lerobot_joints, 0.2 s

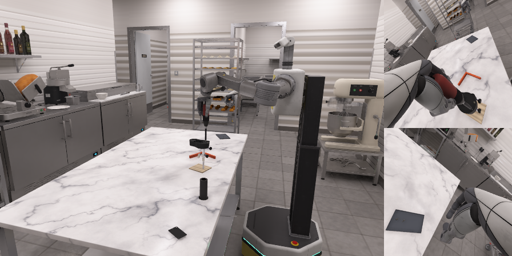R joints -10 65 17 123 61 -73 17, 486 -541 1030, 0 0 -100, 100 6 0, 3, tips 17 37 122, 19 65 123, 7 47 80, -11 43 72. L joints 21 88 -11 126 108 -62 -18, 499 349 1119, -1 -3 -100, -50 86 -2, 28, tips 16 -32 133, 26 -77 135, 7 -75 135, -11 -72 131. Torso joints 795. Base. Camera 144 1842 1424, 27 -93 -24, -96 -28 0
{"right_j1.pos": -10.2, "right_j2.pos": 64.8, "right_j3.pos": 17.4, "right_j4.pos": 123.3, "right_j5.pos": 61.1, "right_j6.pos": -73.0, "right_j7.pos": 17.5, "right_grip.pos": 3, "right_thumb_x.pos": 17.4, "right_thumb_y.pos": 36.8, "right_thumb_z.pos": 122.4, "right_index_x.pos": 18.7, "right_index_y.pos": 65.0, "right_index_z.pos": 123.3, "right_middle_x.pos": 6.9, "right_middle_y.pos": 46.9, "right_middle_z.pos": 80.2, "right_ring_x.pos": -11.1, "right_ring_y.pos": 43.3, "right_ring_z.pos": 71.5, "left_j1.pos": 21.5, "left_j2.pos": 88.0, "left_j3.pos": -10.7, "left_j4.pos": 126.4, "left_j5.pos": 107.9, "left_j6.pos": -61.9, "left_j7.pos": -18.0, "left_grip.pos": 27, "left_thumb_x.pos": 15.6, "left_thumb_y.pos": -31.9, "left_thumb_z.pos": 133.2, "left_index_x.pos": 25.9, "left_index_y.pos": -77.1, "left_index_z.pos": 135.2, "left_middle_x.pos": 7.1, "left_middle_y.pos": -75.2, "left_middle_z.pos": 134.9, "left_ring_x.pos": -10.9, "left_ring_y.pos": -72.4, "left_ring_z.pos": 131.1, "t1.pos": 794.9, "forward.pos": 0.0, "left.pos": 0.0, "turn_left.pos": 0.0}

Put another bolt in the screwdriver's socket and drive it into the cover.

{"right_j1.pos": -10.3, "right_j2.pos": 64.8, "right_j3.pos": 17.4, "right_j4.pos": 123.3, "right_j5.pos": 61.1, "right_j6.pos": -73.0, "right_j7.pos": 17.5, "right_grip.pos": 3, "right_thumb_x.pos": 17.5, "right_thumb_y.pos": 36.2, "right_thumb_z.pos": 121.9, "right_index_x.pos": 18.6, "right_index_y.pos": 65.1, "right_index_z.pos": 123.3, "right_middle_x.pos": 6.9, "right_middle_y.pos": 46.6, "right_middle_z.pos": 80.7, "right_ring_x.pos": -11.0, "right_ring_y.pos": 43.3, "right_ring_z.pos": 71.6, "left_j1.pos": 20.5, "left_j2.pos": 88.1, "left_j3.pos": -10.4, "left_j4.pos": 126.4, "left_j5.pos": 108.0, "left_j6.pos": -61.4, "left_j7.pos": -18.6, "left_grip.pos": 12, "left_thumb_x.pos": 17.6, "left_thumb_y.pos": -70.9, "left_thumb_z.pos": 115.2, "left_index_x.pos": 21.9, "left_index_y.pos": -48.1, "left_index_z.pos": 125.0, "left_middle_x.pos": 6.7, "left_middle_y.pos": -64.3, "left_middle_z.pos": 131.1, "left_ring_x.pos": -11.0, "left_ring_y.pos": -72.4, "left_ring_z.pos": 131.1, "t1.pos": 795.0, "forward.pos": 0.0, "left.pos": -0.1, "turn_left.pos": 0.0}
